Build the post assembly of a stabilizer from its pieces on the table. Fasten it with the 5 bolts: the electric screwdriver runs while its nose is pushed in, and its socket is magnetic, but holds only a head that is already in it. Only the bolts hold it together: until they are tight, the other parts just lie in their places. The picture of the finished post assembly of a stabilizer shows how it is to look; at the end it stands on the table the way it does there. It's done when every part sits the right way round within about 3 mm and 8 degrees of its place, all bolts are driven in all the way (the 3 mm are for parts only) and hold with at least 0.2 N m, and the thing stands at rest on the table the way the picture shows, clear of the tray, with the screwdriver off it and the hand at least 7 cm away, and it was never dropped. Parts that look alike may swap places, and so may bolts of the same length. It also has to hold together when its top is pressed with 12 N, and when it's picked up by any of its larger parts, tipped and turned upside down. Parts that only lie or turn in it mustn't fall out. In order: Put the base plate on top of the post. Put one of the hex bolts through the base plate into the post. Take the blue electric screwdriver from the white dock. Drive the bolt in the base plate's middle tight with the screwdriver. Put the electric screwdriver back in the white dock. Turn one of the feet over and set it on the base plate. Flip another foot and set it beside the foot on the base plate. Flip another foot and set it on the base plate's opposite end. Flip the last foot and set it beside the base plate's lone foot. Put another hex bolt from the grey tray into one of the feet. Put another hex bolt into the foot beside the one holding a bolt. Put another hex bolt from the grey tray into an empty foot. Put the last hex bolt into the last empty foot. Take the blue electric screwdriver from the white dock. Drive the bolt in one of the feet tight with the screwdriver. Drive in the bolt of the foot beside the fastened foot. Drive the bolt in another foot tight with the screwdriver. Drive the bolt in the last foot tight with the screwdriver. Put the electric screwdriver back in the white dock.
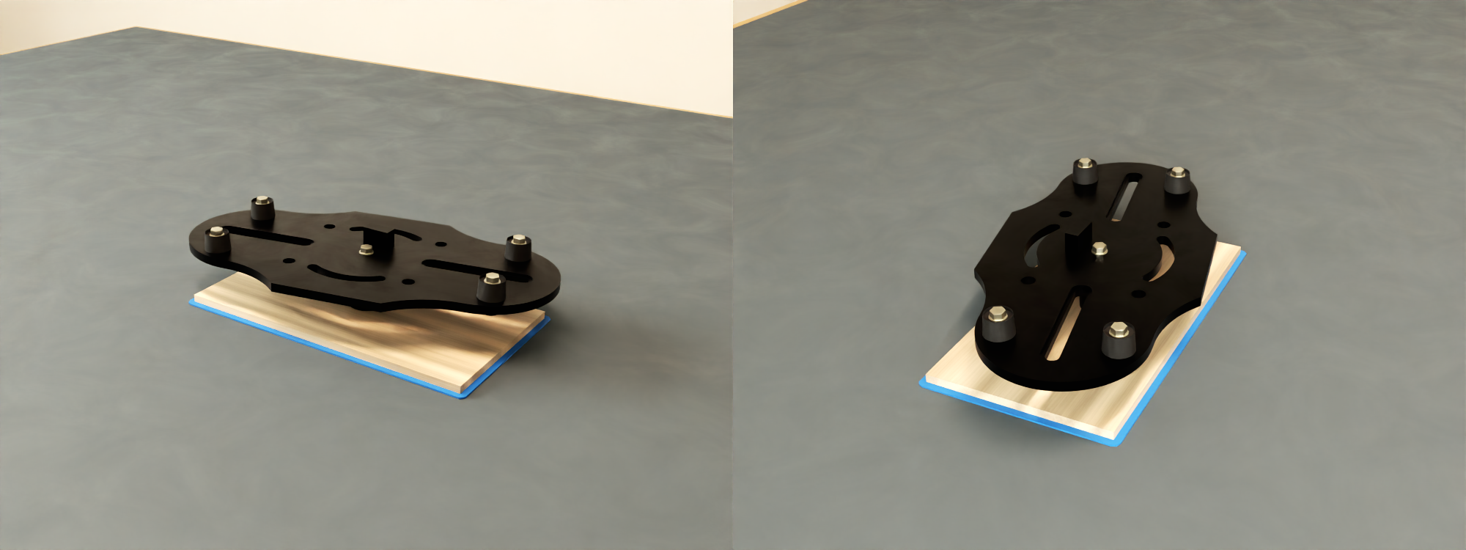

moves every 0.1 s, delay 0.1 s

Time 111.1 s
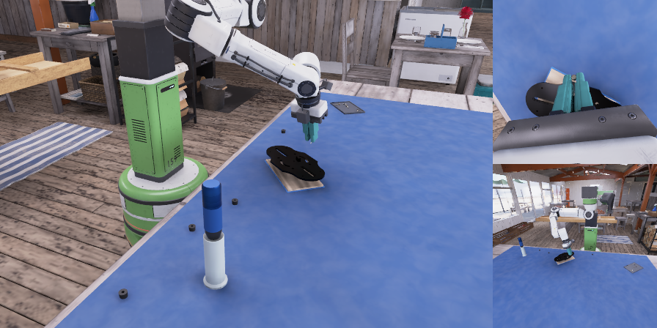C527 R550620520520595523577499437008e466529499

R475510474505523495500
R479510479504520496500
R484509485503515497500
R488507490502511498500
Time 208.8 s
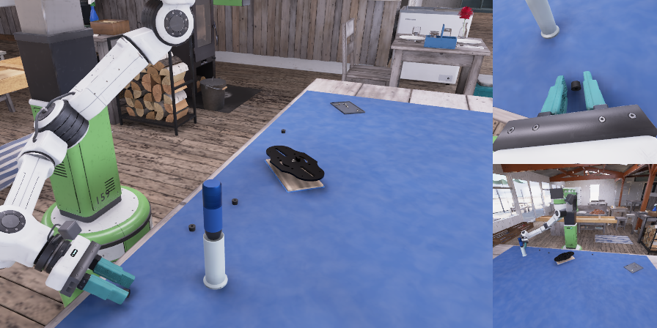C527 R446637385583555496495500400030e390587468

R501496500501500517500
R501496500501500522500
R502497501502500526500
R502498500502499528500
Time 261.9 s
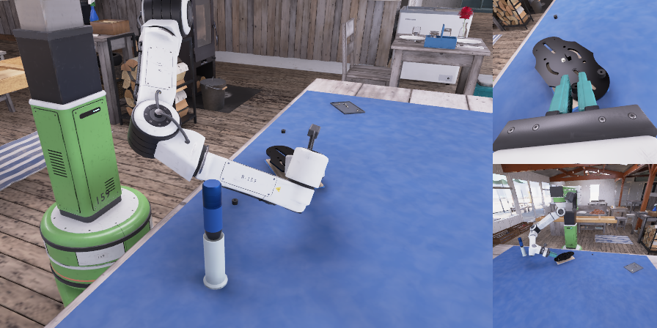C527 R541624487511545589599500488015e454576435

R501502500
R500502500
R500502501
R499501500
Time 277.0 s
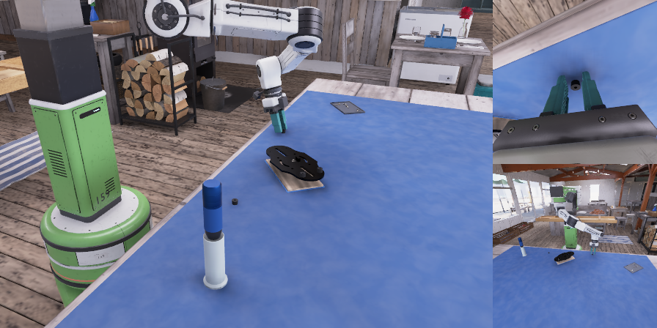C527 R535640589524596483558501582026e542540532

hold
R500500500500500500497
hold
R500500500500500500497
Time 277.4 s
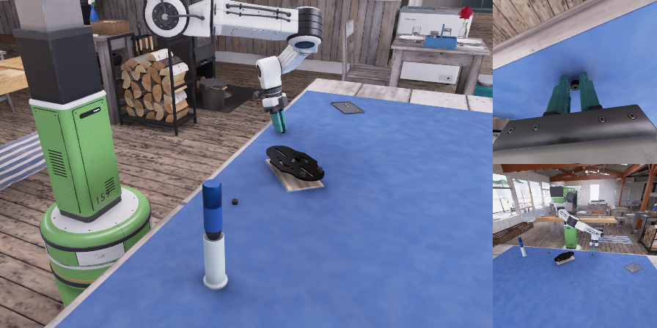C527 R535640589524596483558501582020e542540532

hold
R499500500500500500497
hold
hold
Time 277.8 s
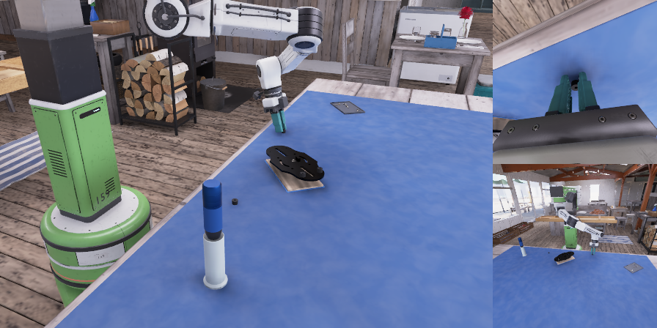C527 R535640589524596483558501582016e542540532

hold
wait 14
R500499499501500500500
R500496498502500502500
R500493496504500506500
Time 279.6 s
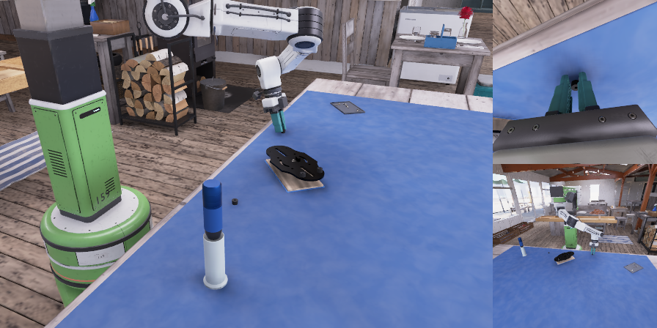C527 R534639588523596484557500582016e542539531

R500491492508501511500
R500492488511501516500
R499493485514502520500
R499494483517502523500
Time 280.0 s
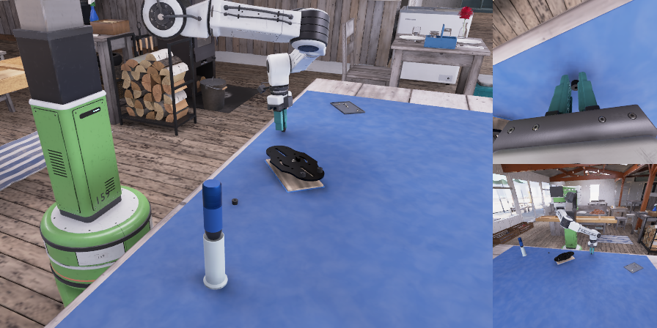C527 R534637585506600495558501581016e543540518

R500495481519502524500
R501497481519502524500
R501497481519502524500
R501498481519502524500
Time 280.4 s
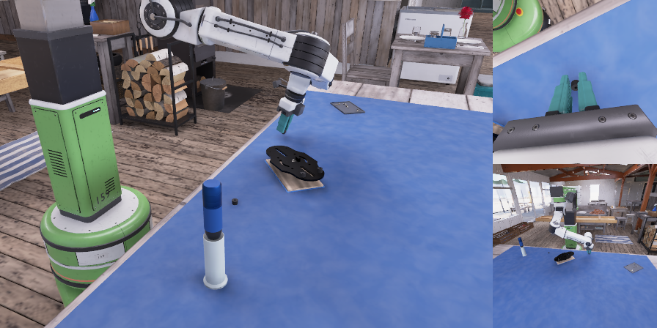C527 R534635577472594521561500580016e538550491

R501500480519502524500
R501502481519502524500
R501502484517502521500
R500503488514501517500
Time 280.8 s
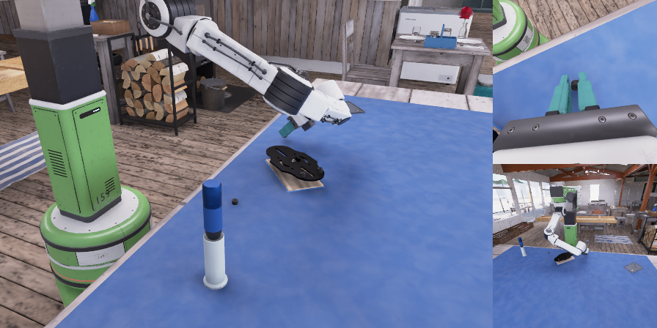C527 R535635569445570545563500577016e526568476

R499504492509501512500
R499504495506501507500
R499503498503500503500
R500503499
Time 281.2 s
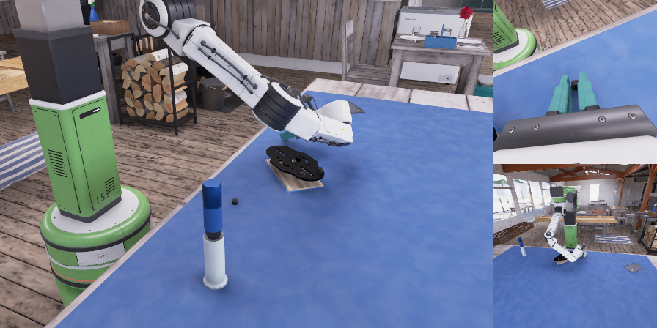C527 R535636566436554555564499577016e519578476

R500502500
R499501500499500500500
R499501501
hold
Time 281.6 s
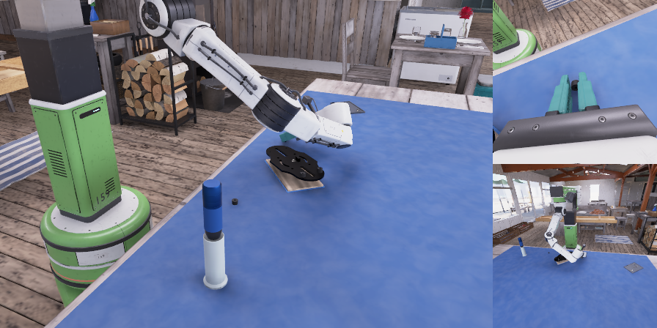C527 R535637566436554554564500577016e519579476

hold
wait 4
R499500500500500500514
hold
hold
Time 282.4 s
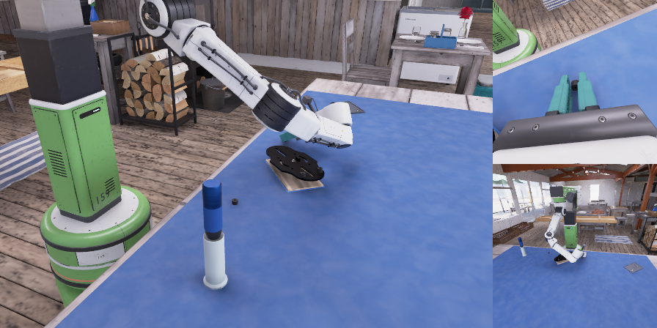C527 R535637566436554554564500577016e520579476

hold
R500500501
hold
hold
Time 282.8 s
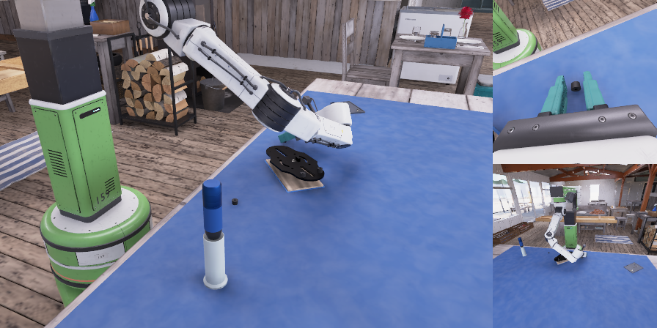C527 R535637566436554554564500577030e519579476

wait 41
R500499500499500499500
R499498500498500497500
R499496500495500493500
R499495500491500489500
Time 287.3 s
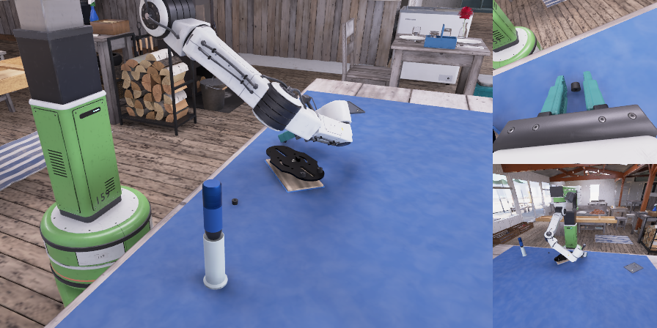C527 R534636566438559552564500577030e520576475

R499496501487500485500
R499497501484500481500
R498498501482500479500
R498499501481500478500
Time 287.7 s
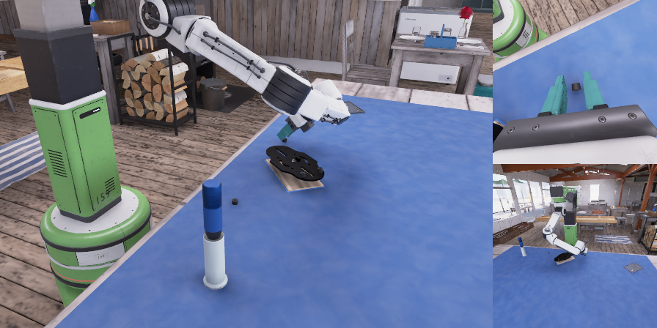C527 R534635566454580539564500577030e525567473

R498500501481499478500
R498500501482499478500e525459530
R498502501482500478500
R499503500482500478500
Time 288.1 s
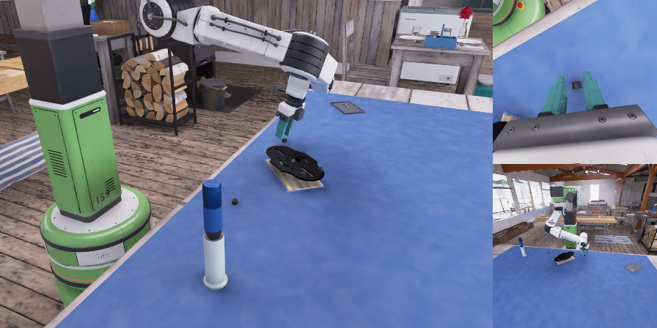C527 R533636567482597514563500577030e535549481

R500504500483500480500
R501506500486500483500
R501506500489500488500
R501506500493500492500
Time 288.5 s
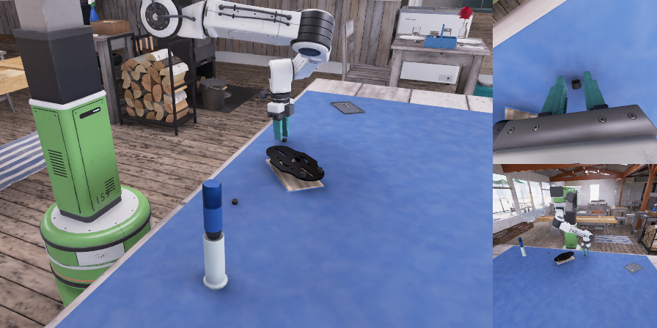C527 R533638567509599492563500578030e542538499

R501505500496500496500
R500503499
R499501499
hold
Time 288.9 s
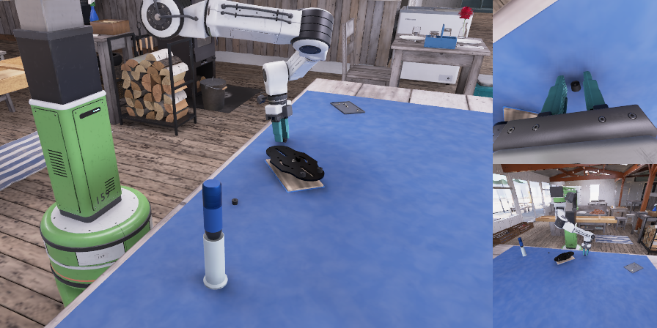C527 R534640567514598487563501578030e543538506

hold
R500500500
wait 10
R499500501500500499500
hold
R499501501
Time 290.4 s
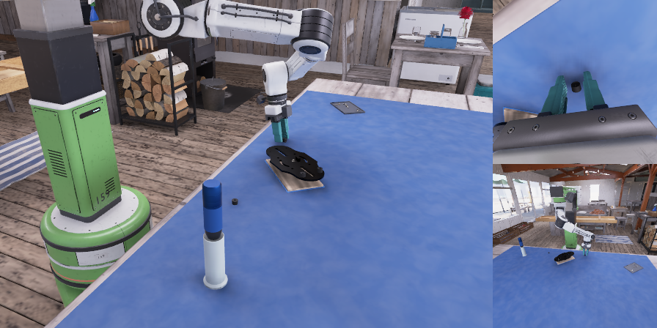C527 R533640567515598487563500578030e543539506

hold
R499500500501500500497
hold
R500500500
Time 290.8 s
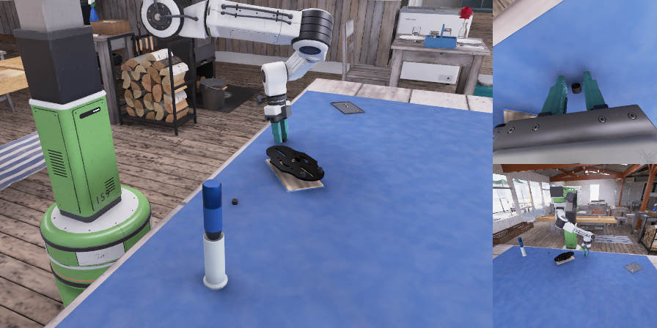C527 R533640567515598488563500577030e543539506

hold
R500500500500500500497
hold
R500499500500500500497
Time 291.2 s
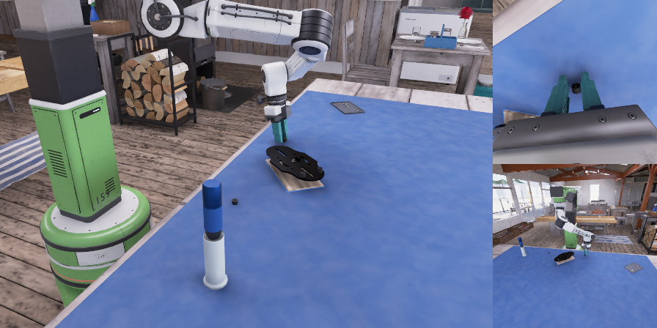C527 R533640567515598488563500577023e543539506

hold
R500500500500500500497
hold
R499500500500500500497
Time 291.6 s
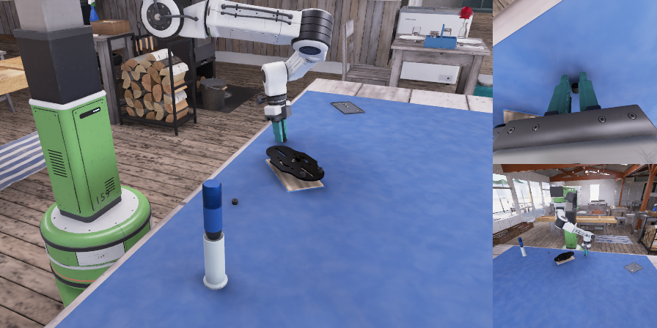C527 R533640567515598488563500577017e543539506

hold
R500499500500500500497
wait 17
R499497500500501501500
R499493499501502502500
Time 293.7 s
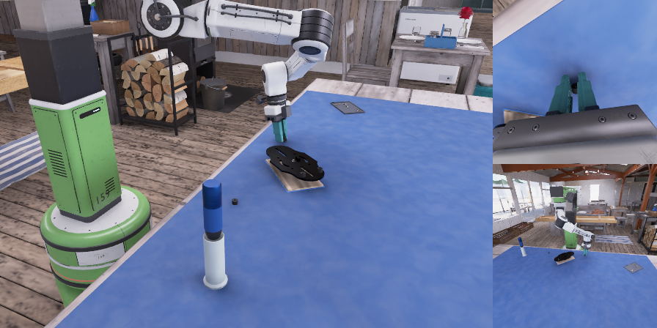C527 R533640567515598488563500577015e543539506

R498489497504503504500
R497486494507505506500
R495482490509508509500
R493479487512510511500
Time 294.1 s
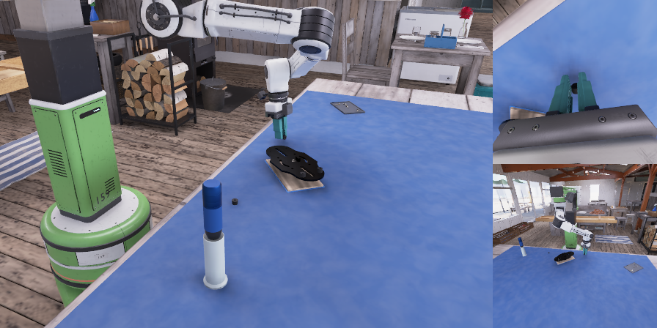C527 R532636566509599493567499574015e542537500

R491479481515511514500
R491480477517513515500
R491482474519514515500
R489484473521514515500
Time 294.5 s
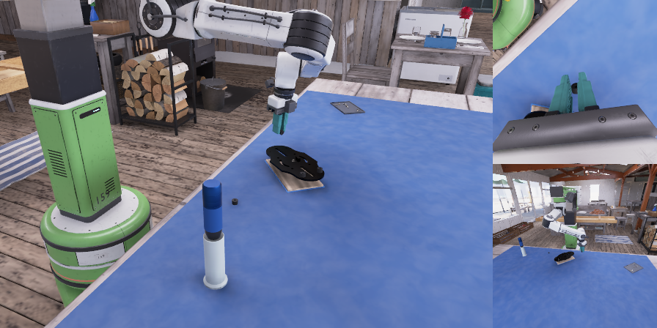C527 R529628558491599513578499562015e534537475

R489487471522515514500
R489490470522515513500
R489494469523514511500
R490496469523514510500
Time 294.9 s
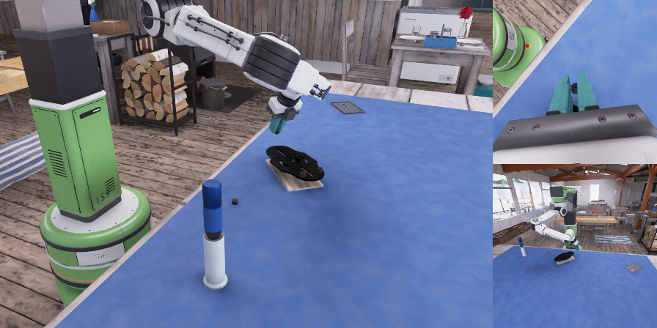C527 R524621545478584549591500542015e502552440

R492499471523514508500
R493501474522513507500
R494504477519511506500
R496505480516510504500
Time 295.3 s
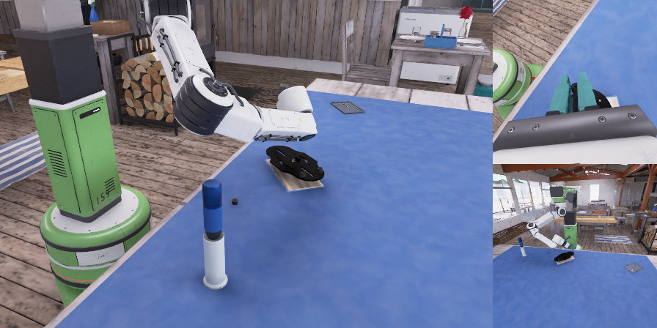C527 R521621533482561577597499523015e470568433

R497506484512507503500
R498505488509505502500
R499504493505503501500
R499503496503502501500
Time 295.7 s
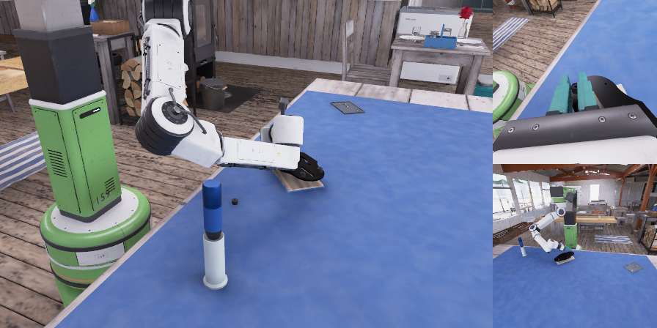C527 R520623527488547588599500513015e457576435

hold
R500501500
hold
hold
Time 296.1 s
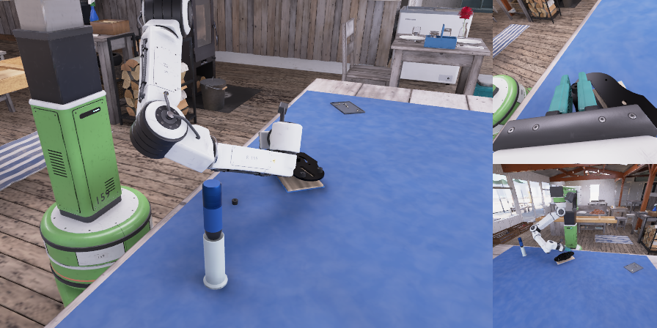C527 R520624526489545589599500512015e456577435

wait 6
R499501500
R499502499
R499503499
R499504499
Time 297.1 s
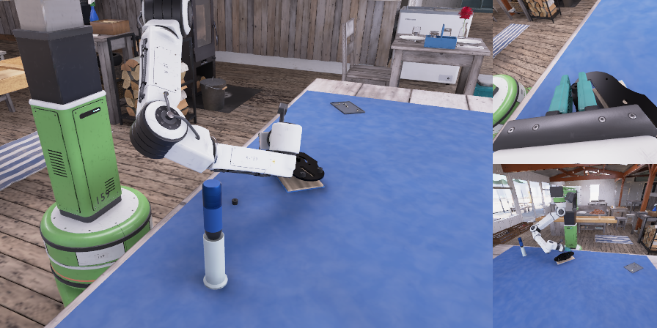C527 R520624526489545588599500512015e456577435

R499504500
R500503500
hold
R500501500
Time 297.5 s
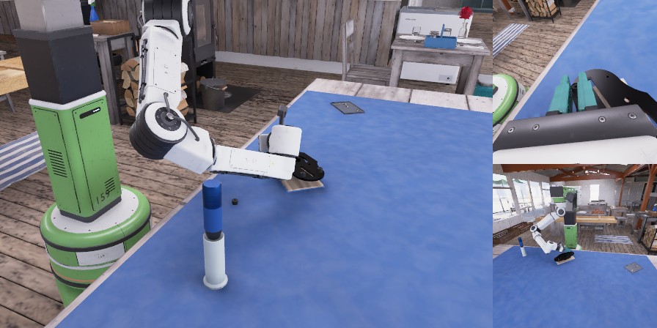C527 R520626526489545588599501512015e456578436

hold
R500501500
hold
hold
R500501500
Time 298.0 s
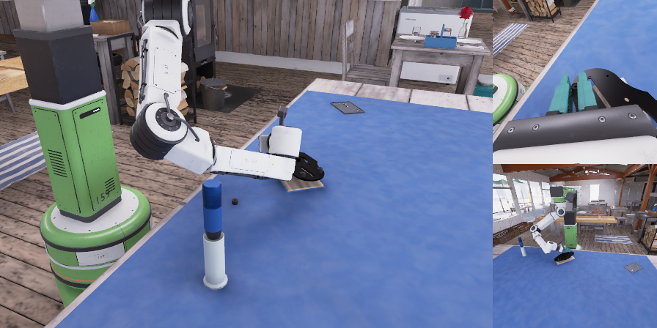C527 R520626526489545588599500512015e456578436

hold
R500500500
hold
hold
